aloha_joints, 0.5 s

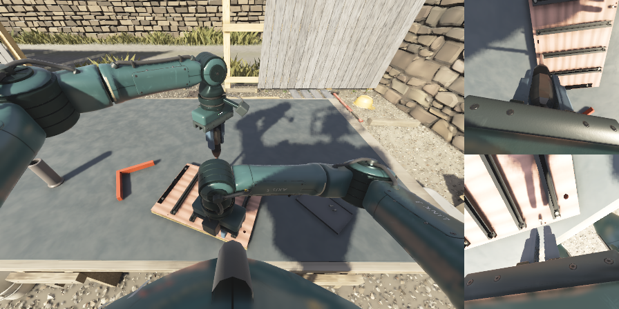R joints 66 11 -85 112 -113 99 124, 308 29 55, 0 0 -100, -44 -90 0, 9. L joints 98 16 -96 74 99 -88 -72, 526 50 175, -1 0 -100, -77 64 1, 30. Torso joints 335. Base. Head 0 43. Camera 112 0 509, 73 0 -68, 0 -100 0
[1.709, 0.276, -1.681, 1.295, 1.730, -1.539, -1.256, 0.27, 1.144, 0.186, -1.482, 1.951, -1.966, 1.728, 2.172, 0.09, 0.335, 0.000, 0.000, 0.000, 0.002, 0.749]

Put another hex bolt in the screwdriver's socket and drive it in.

[1.711, 0.277, -1.680, 1.299, 1.729, -1.538, -1.254, 0.00, 1.110, 0.192, -1.522, 1.930, -2.015, 1.688, 2.158, 0.09, 0.336, 0.000, 0.000, 0.000, 0.000, 0.749]
